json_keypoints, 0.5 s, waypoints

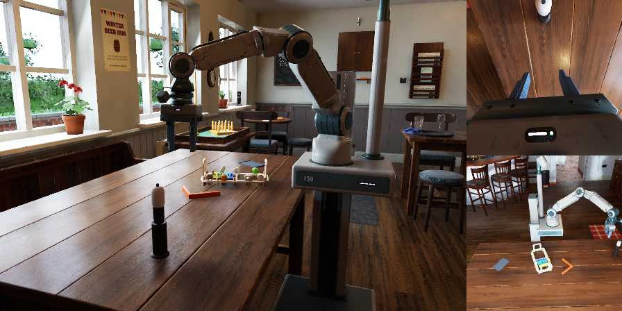R 550 -375 273, 0 0 -100, 3 -100 0, 56. Base. Camera 1433 103 444, -92 -34 -19, -34 94 0
{"arm": {"points": [549.6, -375.6, 393.0, 548.9, -337.5, 273.1, 551.2, -413.3, 273.0]}, "base": [0.0, 0.0, 0.000]}

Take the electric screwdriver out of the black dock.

{"arm": {"points": [548.7, -376.2, 394.3, 548.1, -338.1, 274.3, 550.4, -413.9, 274.2]}, "base": [100.5, 0.1, 0.002]}
